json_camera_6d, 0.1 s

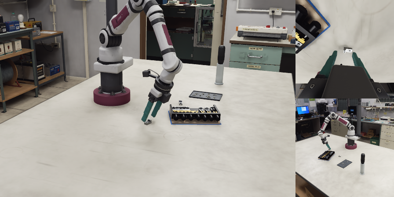R 6 69 1328, -33 77 54, -62 25 -74, 50. Camera 532, 1 -94 -33
{"arm": {"position": [0.006, 0.069, 1.328], "rotation": [0.708, 0.583, -0.398, -0.623, 0.251, -0.741], "gripper": 0.050}}

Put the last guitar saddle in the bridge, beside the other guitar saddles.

{"arm": {"position": [0.007, 0.072, 1.329], "rotation": [0.710, 0.581, -0.398, -0.621, 0.251, -0.742], "gripper": 0.050}}
